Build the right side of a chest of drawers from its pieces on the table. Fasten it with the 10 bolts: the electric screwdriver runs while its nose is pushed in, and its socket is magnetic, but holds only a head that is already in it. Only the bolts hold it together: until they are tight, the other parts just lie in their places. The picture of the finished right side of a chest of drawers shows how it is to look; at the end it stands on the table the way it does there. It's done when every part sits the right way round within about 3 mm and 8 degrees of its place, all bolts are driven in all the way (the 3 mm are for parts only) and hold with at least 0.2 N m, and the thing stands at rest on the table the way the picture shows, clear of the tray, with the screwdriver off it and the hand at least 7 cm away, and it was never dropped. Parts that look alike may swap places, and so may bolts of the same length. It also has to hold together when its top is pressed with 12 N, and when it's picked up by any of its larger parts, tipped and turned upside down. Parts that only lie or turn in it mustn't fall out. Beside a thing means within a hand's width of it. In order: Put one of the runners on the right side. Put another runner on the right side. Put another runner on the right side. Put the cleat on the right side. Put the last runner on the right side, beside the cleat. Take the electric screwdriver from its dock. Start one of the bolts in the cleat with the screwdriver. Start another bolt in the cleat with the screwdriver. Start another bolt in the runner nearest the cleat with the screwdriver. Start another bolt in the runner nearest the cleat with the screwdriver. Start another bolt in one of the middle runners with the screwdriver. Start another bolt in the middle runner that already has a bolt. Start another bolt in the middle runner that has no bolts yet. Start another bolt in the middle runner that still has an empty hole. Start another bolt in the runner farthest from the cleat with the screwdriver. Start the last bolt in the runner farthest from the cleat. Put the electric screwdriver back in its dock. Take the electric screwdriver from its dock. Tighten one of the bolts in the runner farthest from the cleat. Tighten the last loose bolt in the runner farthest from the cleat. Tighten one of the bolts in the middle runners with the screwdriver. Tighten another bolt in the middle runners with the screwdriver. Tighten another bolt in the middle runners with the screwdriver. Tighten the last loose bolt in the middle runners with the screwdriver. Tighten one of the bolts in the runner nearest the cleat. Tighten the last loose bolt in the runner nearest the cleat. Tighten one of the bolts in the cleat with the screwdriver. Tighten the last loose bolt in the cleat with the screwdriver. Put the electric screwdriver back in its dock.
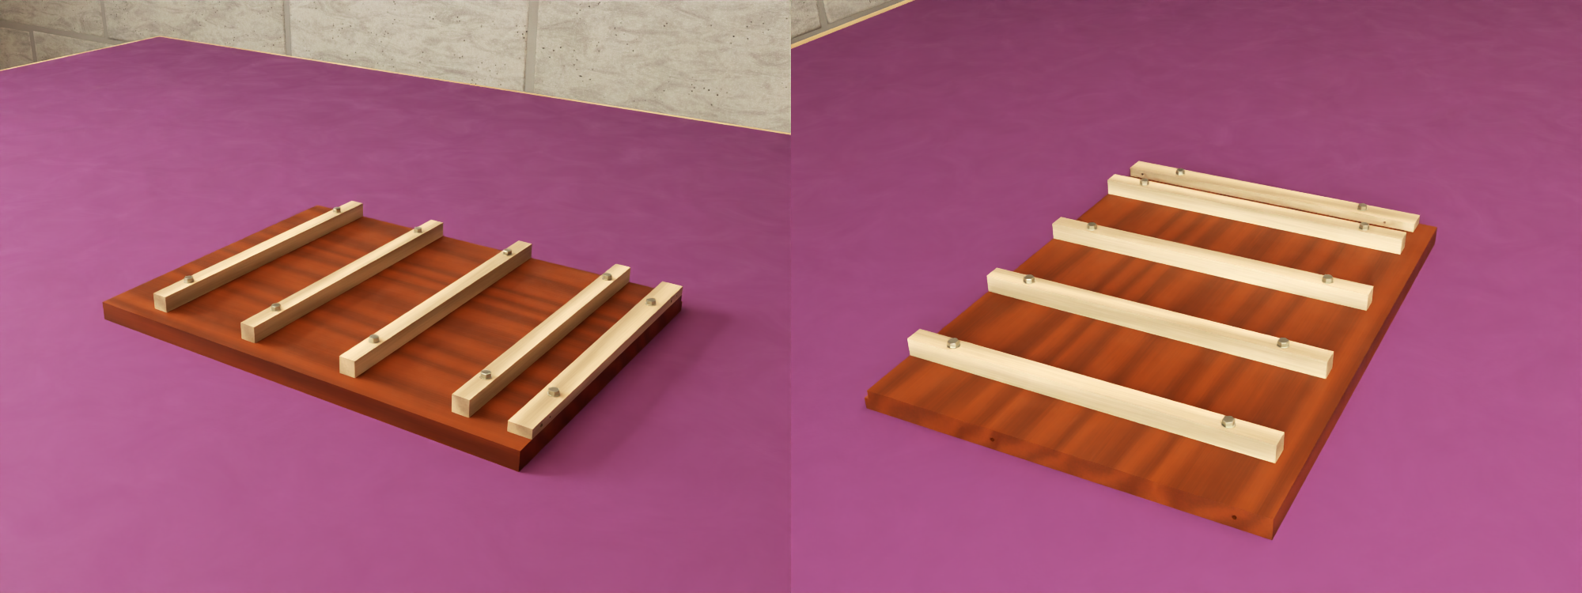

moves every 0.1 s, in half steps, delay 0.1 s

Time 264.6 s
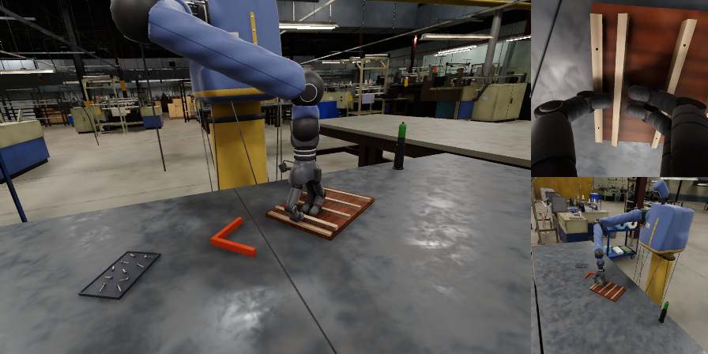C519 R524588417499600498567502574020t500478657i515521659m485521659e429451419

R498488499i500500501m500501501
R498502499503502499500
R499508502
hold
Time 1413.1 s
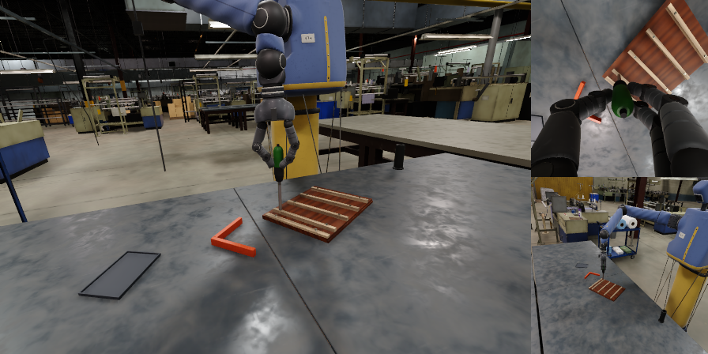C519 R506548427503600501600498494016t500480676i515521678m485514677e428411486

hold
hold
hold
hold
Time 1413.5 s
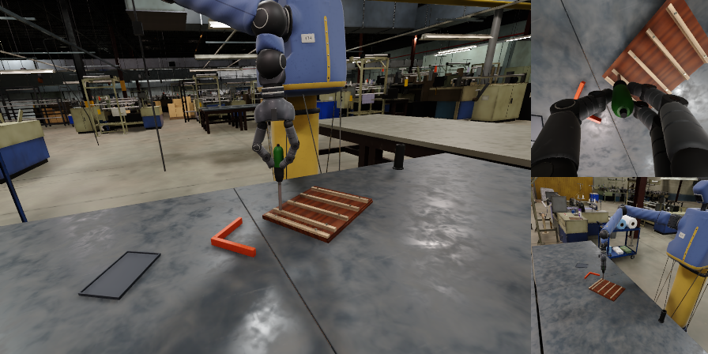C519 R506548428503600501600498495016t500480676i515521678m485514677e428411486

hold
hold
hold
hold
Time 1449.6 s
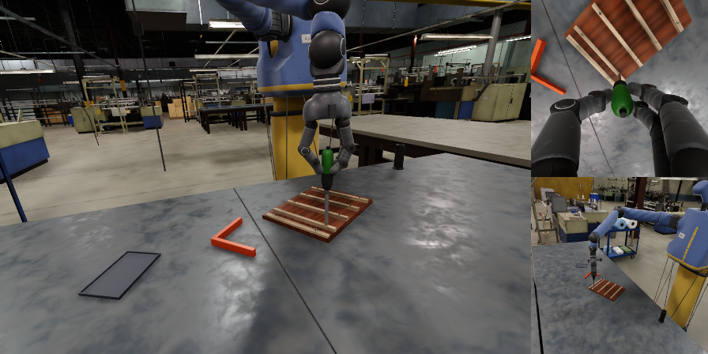C519 R536546401502600502600497505016t500480676i515521678m485514677e463412469

R499482504
R495476507
R485472518e485486507
R471468532
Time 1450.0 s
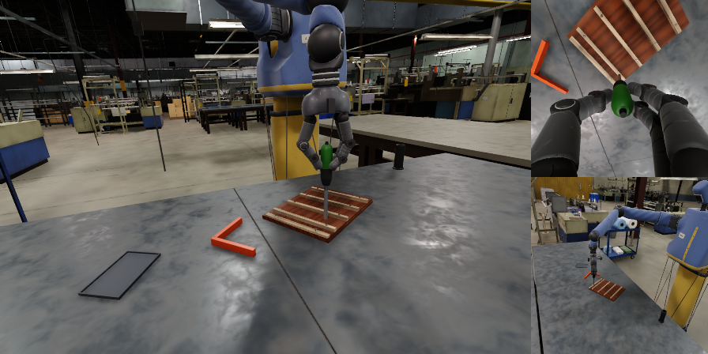C519 R535542401502600502600497505016t500480676i515521678m485514677e462410469

R453470549
R435476562
R424486568e416494538
R423492572
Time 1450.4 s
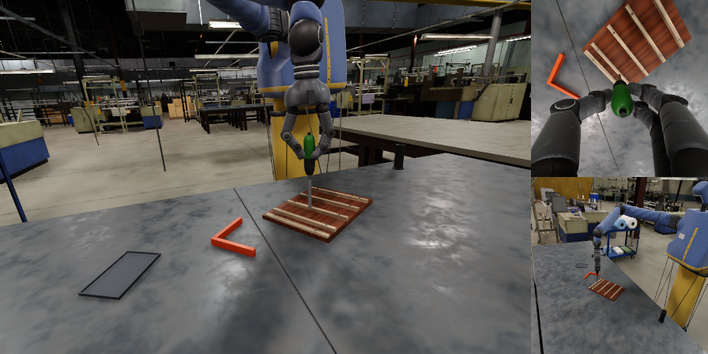C519 R522538414503600501600497505016t500480676i515521678m485514677e444406477

R432500565
R441514557
R453520542e459512526
R465524532
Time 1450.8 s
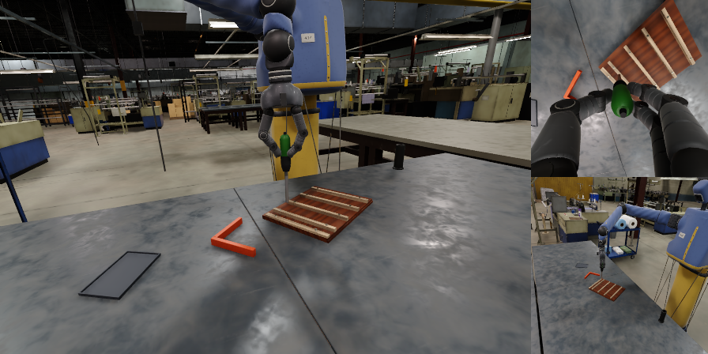C519 R510540424503600501600497505016t500480676i515521678m485514677e432406484

R478524520
R492516510
R500510506
hold
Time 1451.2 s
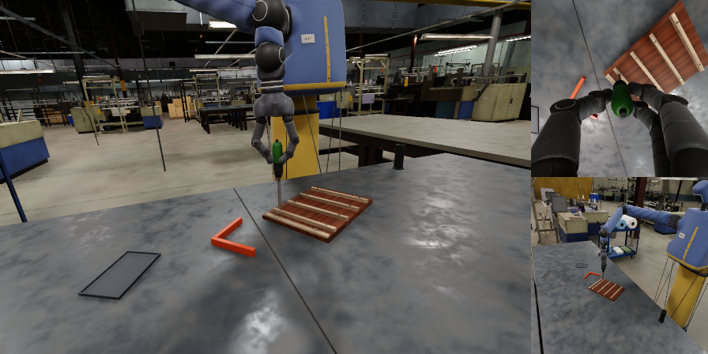C519 R506545427503600502600497505016t500480676i515521678m485514677e428409486

hold
hold
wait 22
Rm500488496
hold
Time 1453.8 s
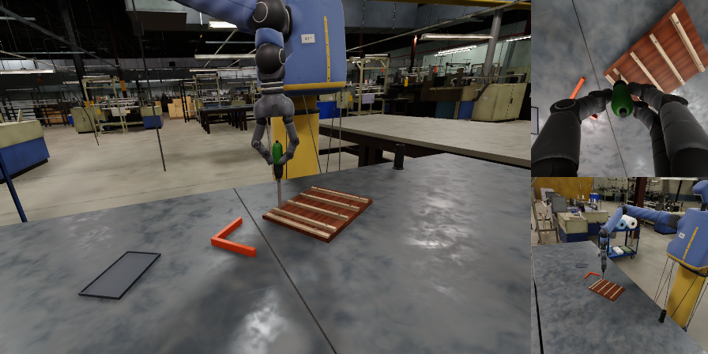C519 R506545427502600502600497505016t500480676i515521678m485514677e428409486

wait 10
Rm500487495
hold
hold
R501496503
R501500503
R503504503
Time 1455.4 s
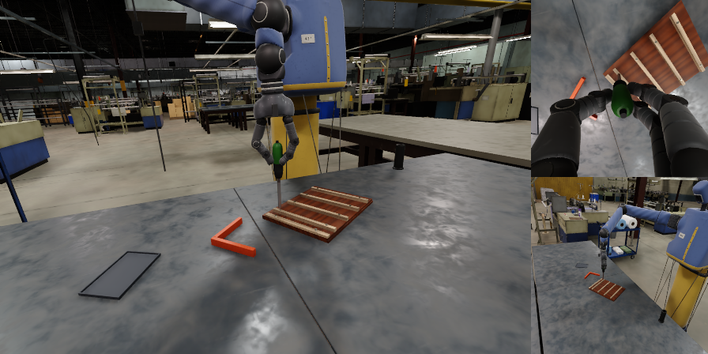C519 R506545427502600502600497505016t500480676i515521678m485514677e428409486

R502504505
R501500504
R501500504
R501502503
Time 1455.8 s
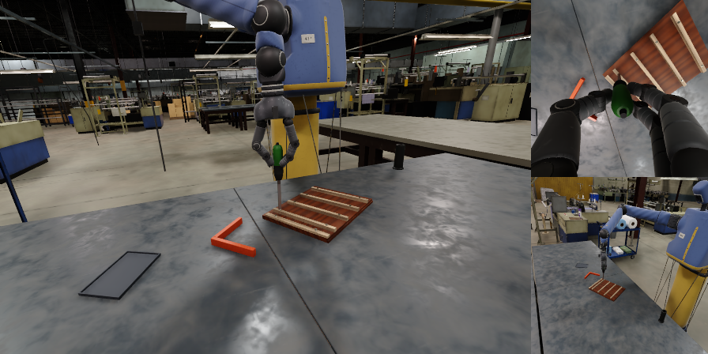C519 R506547428502600502600498505016t500480676i515521678m485514677e428410486

R501504503
R502506501
R501508503
R499508502
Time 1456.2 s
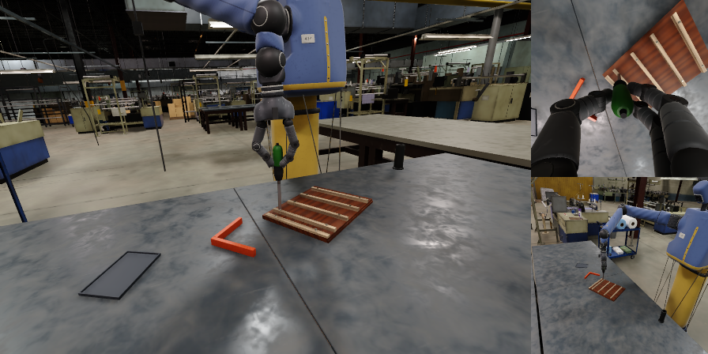C519 R506547428503600502600497505016t500480676i515521678m485514677e428410486

hold
Rm500488495
hold
R502504505m500487495
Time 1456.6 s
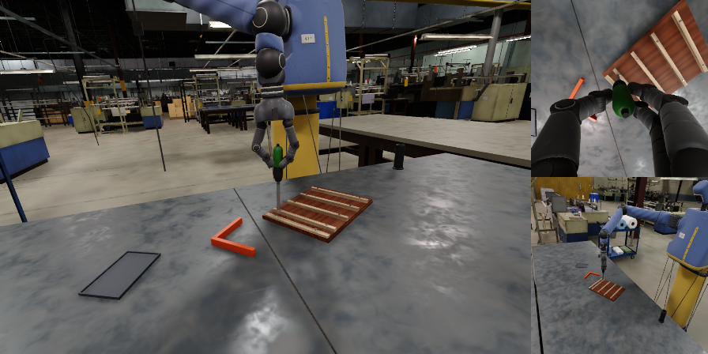C519 R506548427502600502600497505016t500480676i515521678m485515677e428411486

hold
R503504503
hold
hold
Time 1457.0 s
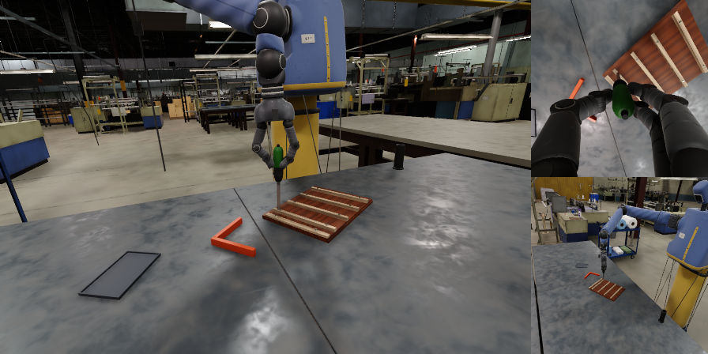C519 R506548427502600502600498505016t500480676i515521678m485515677e429411485

hold
Ri500475490
hold
hold
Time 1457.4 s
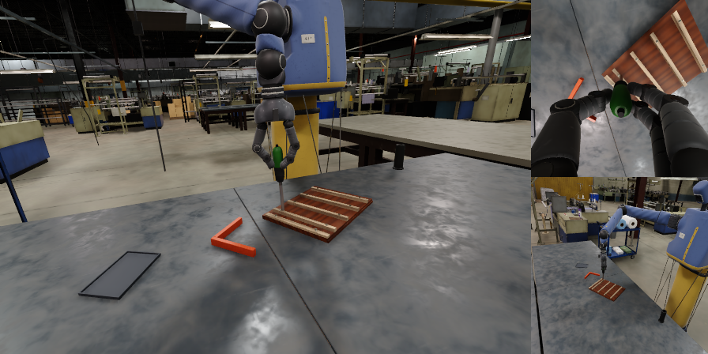C519 R506548427503600502600497505016t500480676i515521677m485514677e428411486

R500504506
hold
hold
Rt500523490
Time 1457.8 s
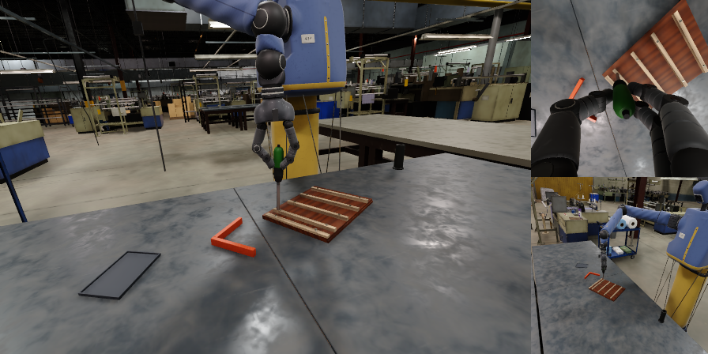C519 R506548428503600502600497505016t500480676i515522678m485515677e428411486

hold
hold
Rt500524489
hold
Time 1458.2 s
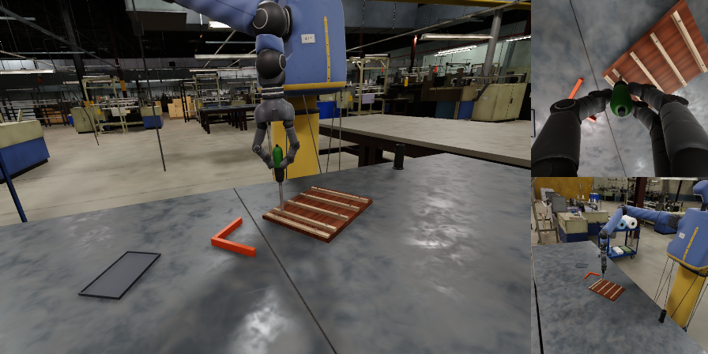C519 R506548427503600502600497505016t500480676i515521678m485514677e428411486

hold
hold
hold
Rt500523490
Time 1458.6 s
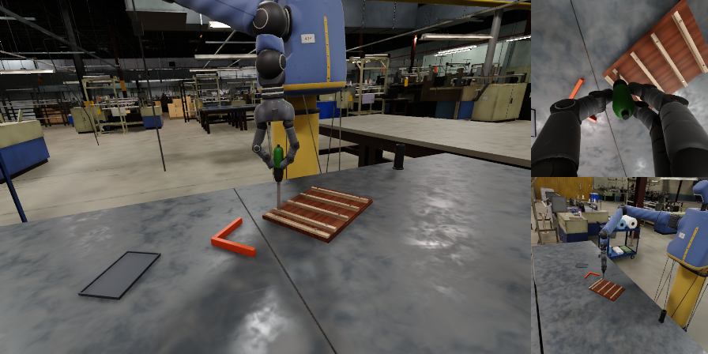C519 R506548428502600502600497505016t500480676i515522678m485515677e428411486

hold
hold
Rt500524489
hold
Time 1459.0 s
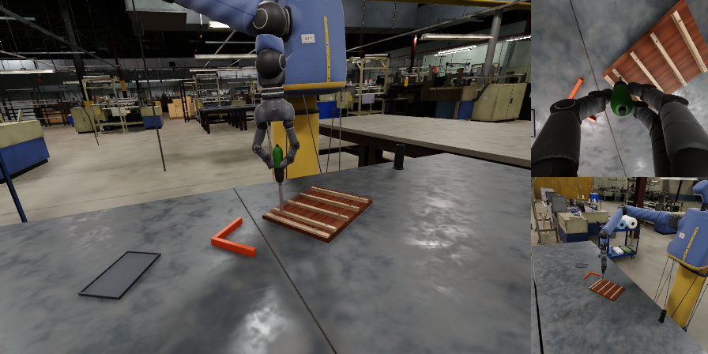C519 R506548427503600502600497505016t500480676i515521678m485514677e428411486

hold
hold
Rt500523490
hold
